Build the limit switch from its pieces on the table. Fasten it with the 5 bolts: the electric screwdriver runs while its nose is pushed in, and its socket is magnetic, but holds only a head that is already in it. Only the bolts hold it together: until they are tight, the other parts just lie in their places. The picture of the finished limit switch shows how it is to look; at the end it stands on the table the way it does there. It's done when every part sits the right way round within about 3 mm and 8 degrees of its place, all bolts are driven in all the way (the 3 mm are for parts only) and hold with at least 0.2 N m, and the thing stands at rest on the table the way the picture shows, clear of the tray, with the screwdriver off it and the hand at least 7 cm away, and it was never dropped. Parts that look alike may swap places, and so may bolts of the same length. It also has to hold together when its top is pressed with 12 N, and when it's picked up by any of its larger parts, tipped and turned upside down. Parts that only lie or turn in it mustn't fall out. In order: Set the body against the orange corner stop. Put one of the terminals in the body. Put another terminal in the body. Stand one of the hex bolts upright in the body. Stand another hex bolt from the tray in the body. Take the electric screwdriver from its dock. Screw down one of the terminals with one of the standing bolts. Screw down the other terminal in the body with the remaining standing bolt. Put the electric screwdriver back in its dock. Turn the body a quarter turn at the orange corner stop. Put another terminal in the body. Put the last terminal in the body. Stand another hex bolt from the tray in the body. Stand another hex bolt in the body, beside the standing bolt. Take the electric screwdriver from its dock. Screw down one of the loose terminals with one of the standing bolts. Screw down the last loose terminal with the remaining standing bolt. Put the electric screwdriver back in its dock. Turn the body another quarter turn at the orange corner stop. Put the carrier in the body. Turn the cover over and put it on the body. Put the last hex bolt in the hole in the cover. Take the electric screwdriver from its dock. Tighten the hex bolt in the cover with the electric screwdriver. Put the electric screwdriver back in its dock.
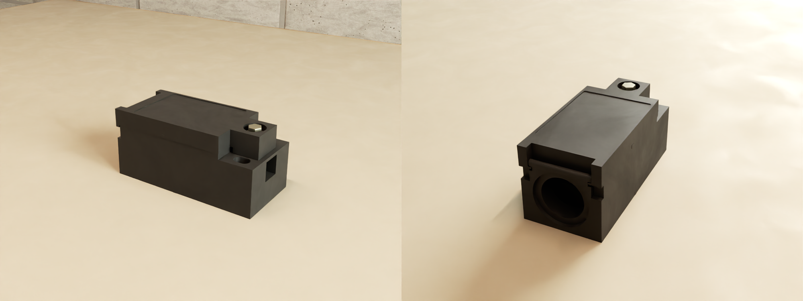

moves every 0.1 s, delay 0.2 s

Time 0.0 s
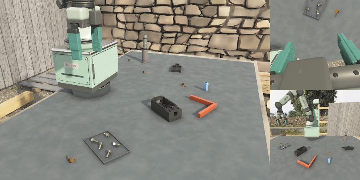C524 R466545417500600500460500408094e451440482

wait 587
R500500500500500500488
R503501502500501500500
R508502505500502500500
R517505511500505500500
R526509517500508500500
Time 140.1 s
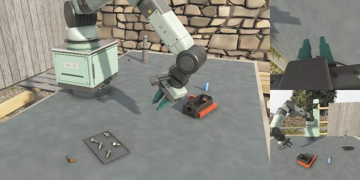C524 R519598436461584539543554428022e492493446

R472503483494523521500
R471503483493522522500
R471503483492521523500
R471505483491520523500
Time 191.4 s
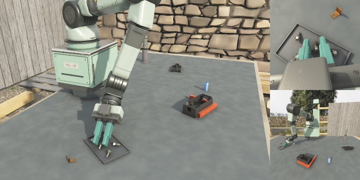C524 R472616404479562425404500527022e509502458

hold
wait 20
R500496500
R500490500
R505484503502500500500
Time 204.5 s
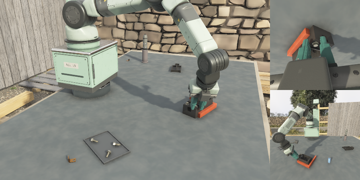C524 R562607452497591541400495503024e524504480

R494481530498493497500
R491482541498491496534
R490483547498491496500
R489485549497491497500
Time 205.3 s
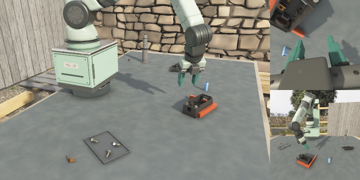C524 R556592481498594535402504483057e520478502

R490488548497490497500
R489489550497490497500
R489489549497490497500
R490489549498490497500
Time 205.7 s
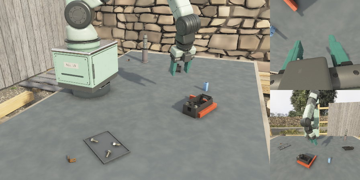C524 R551587502498595531406508468058e514467516

R490489549498490497500
R490489549497490497500
R489489549497490497500e479488530
R489490549497490497500
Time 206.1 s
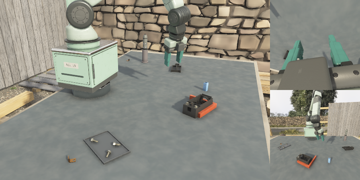C524 R547582523498596527412511454058e506459527

R489490550498490498500
R489490551498489498500
R489491549497490498500
R489491548497490498500
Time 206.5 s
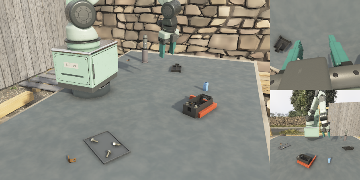C524 R543579542498597523419512443058e497454540

R490492549497490498500
R490493548497490498500
R488492549498489498500
R488492549498489498500
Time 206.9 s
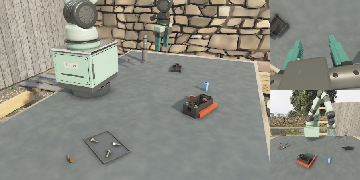C524 R538574566498598517431511429058e488452551

R489493550497490498500e481505526
R489493551497490498500
R489493551497489499500
R489494549497489499500
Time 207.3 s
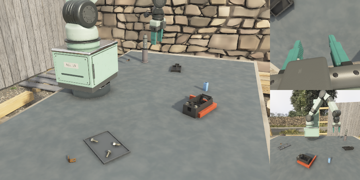C524 R533571584499599514442510420058e481454561

R489494550498490499500
R490494550498490499500
R490494550497489499500
R490495549497489499500e490520525
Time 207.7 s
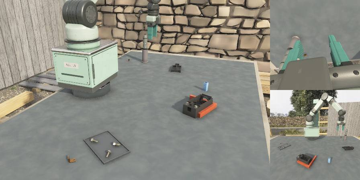C524 R528568609499600508457507410058e475458571

R489497551498489499500
R488498550498490499500
R489500548497490500500
R491505541498491500500
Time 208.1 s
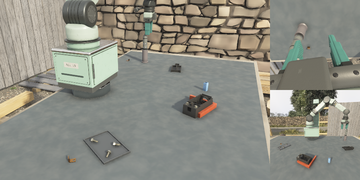C524 R524566630499600504472503404058e471466582

R495512528499494500500
R497517515500497500500
R499523506500499500500
R500524502
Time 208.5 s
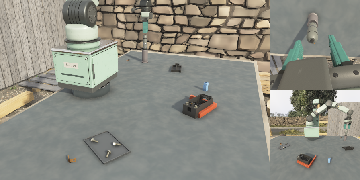C524 R520568647499600500485500401058e471478590

R500519500
R500514499
hold
hold
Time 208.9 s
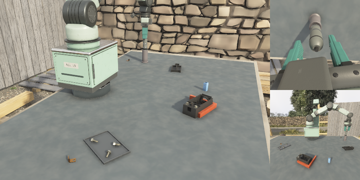C524 R520577649499600500486499401058e473483593

R500500500
hold
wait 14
R500502500
R501506499500500499500
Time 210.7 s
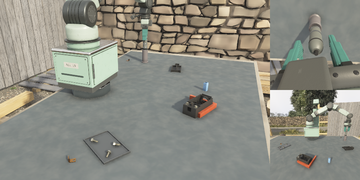C524 R520579649499600500485500401058e473484593

R501510499
R500512499
R500513499
R500512499
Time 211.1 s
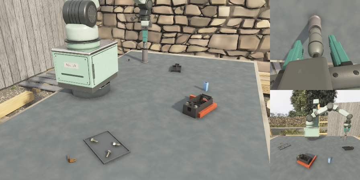C524 R520582649500600500485500401058e473485594

R500510500
R500507501
R500505501
R500503500
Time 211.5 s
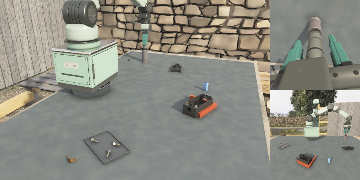C524 R520587648500600500485500401058e474487595

hold
hold
R500500500500500499467
hold
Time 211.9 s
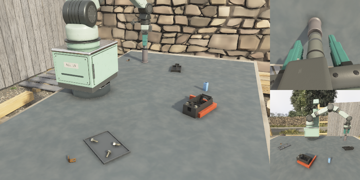C524 R520588648500600500485500401058e474488595

R500500500500500500500
hold
hold
hold
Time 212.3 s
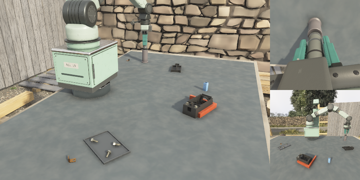C524 R520588648501600500485500401030e473488595

hold
hold
R500500500500500500490
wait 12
R500497500
R500491500
R500483500
R501477500
R501475500
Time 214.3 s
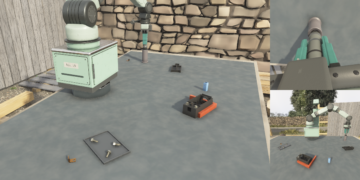C524 R520585648501600500485500401030e473487595

R500473500
R499474500
R500474500e494490496
R501475500
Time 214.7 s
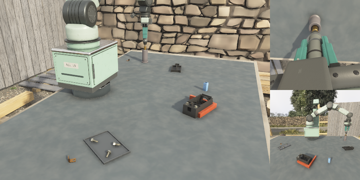C524 R520575648501600500485500401030e472482592

R500475500
R501478493500499500500
R503481482500497500500
R506487469500495500500
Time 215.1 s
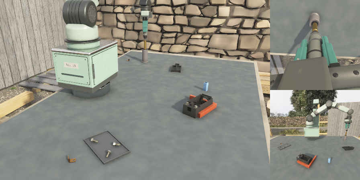C524 R520564648501600500486500401030e470477591

R508490459500492500500
R510493453500491500500
R511494450499491500500
R510496451499492501500
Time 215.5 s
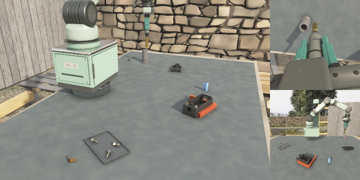C524 R523559633501600501495501400030e470467583

R510497450500492501500
R511498449500491500500
R510498450499491500500e509482470
R510498450499491500500
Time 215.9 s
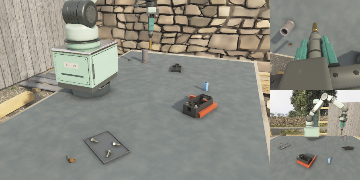C524 R527558612500600501508501400030e472457571

R510498449500491500500
R509499450500491500500
R510499449500491500500
R510499451500491500500
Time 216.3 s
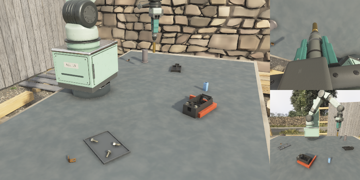C524 R531558590500600501521500402030e476450558

R510500449499491500500
R509500450499492500500
R510500451500492500500
R510501450500491500500
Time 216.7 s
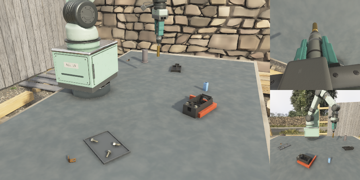C524 R535558571500600500533500406030e478445547

R510501451499491500500
R510501450499491500500
R510502451500491500500e508500483
R510503450500491500500
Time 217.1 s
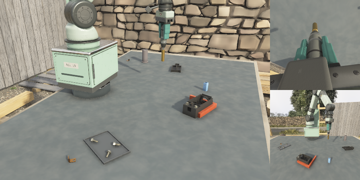C524 R540558547500600500547500411030e481444537

R510503450500491500500
R510503452500492500500
R510503451499492500500
R510503451499491500500
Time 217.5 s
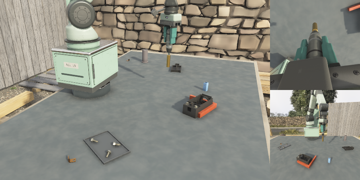C524 R544560525500600501558501419030e485444529

R510503449500491500500
R510504451500491500500
R510504451500491499500
R511505450500491499500
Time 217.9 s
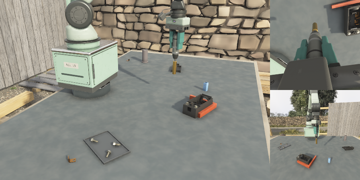C524 R548561503500600501568501427030e490446519

R511505449499492500500
R510507449499491500500e516514476
R510509451500491500500
R509511457500493500500
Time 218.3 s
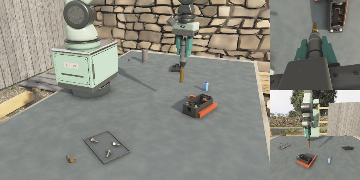C524 R552564482500600501577500436030e496451508

R507513467500494500500
R505514478499496499500
R502514490
R500510498
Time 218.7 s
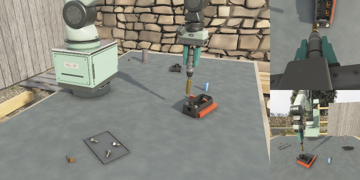C524 R556570465500600501584501445030e502458497

hold
R500500501
hold
hold
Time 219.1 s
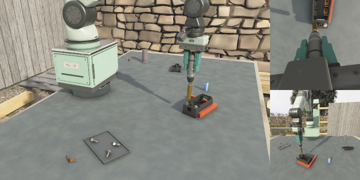C524 R556573463500600500584500445030e504460495

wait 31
R500500499
R499502498
R497504496
R497505496
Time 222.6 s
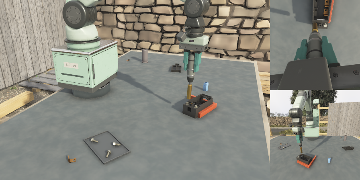C524 R556573463500600500584500445030e504460495

R498505497
R499505499
R499505500
R500505500
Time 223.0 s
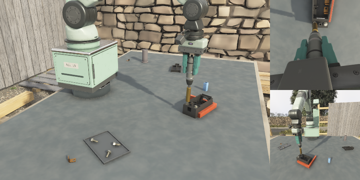C524 R555576462500600500584500445030e505461494

R500504500
R500504500
R499506500
hold
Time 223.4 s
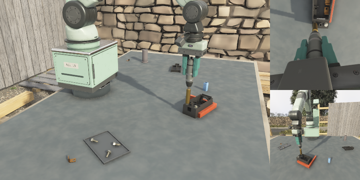C524 R555577462500600500584500445030e505462494

hold
R500501500
hold
hold
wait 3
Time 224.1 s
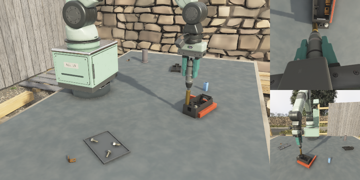C524 R554579462500600500584500445030e506462493

hold
R500500500
R499497500
R501497501
R503498501
R505499503
R506499504
R505499503
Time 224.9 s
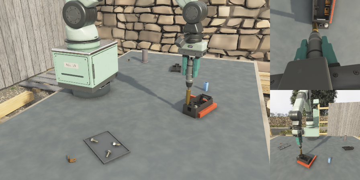C524 R555578462500600500584500445030e506462494

R502499502
R499499500
R497498500
R497494499
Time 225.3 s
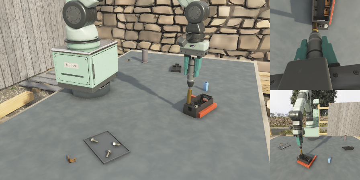C524 R556578463499600500584500445030e507463495

R499489500501500500500
R504484501
R510480503
R521485506
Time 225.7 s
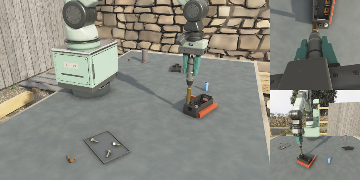C524 R555576463500600501584500445030e505461494

R532494509
R537501511e520519509
R536502512
R527504509
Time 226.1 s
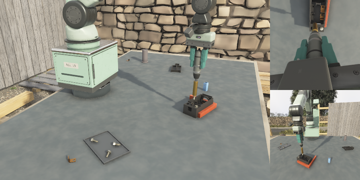C524 R564570466500600501584500445030e507463496

R514506504
R505505501
hold
hold
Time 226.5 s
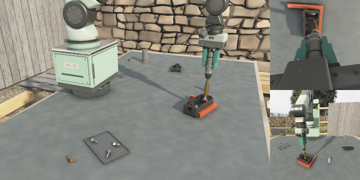C524 R575572469500600501584501445030e514470499

R500499500
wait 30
R500500500
R500503499
R500506499
R500508499
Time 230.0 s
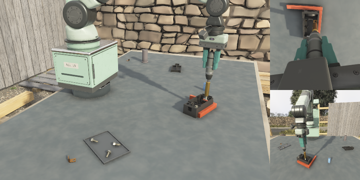C524 R576573469500600501584500445030e514470498

R500508500
R500509500
R500508499
R500505499
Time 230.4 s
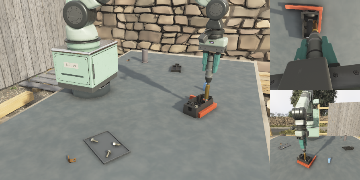C524 R576576469500600501584500445030e515472498

hold
R501500500
R500501500
R500501500
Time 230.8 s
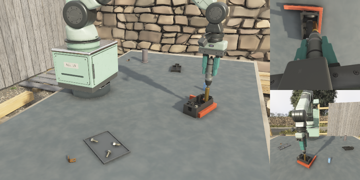C524 R576579469500600501584500445030e516473497

hold
R501500500
hold
R500500500
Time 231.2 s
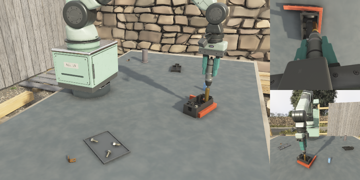C524 R576580469500600501584500445030e516473497

R500501500
hold
hold
hold
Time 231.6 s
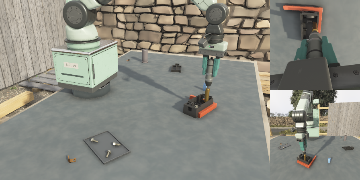C524 R576580469500600501584500445030e516474497

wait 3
R500501499
R501503498
R501503498
R501503499
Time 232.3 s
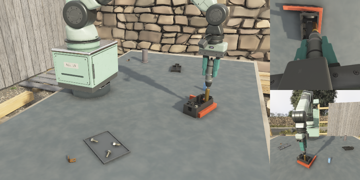C524 R576580469500600501584500445030e517474497

R501503499
R501503499
hold
hold
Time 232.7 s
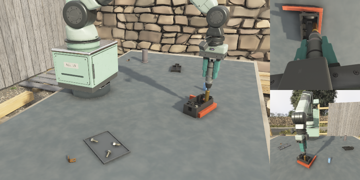C524 R576582468499600502584501445030e517476496

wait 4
R500503499
R500505499
R500507499
R500507500
R500506500
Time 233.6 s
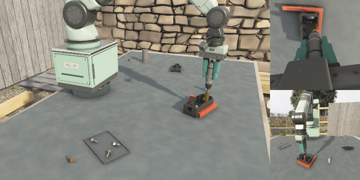C524 R576583468499600502584501445030e517476496

R500507499
R500508499
R500508499
R500509500
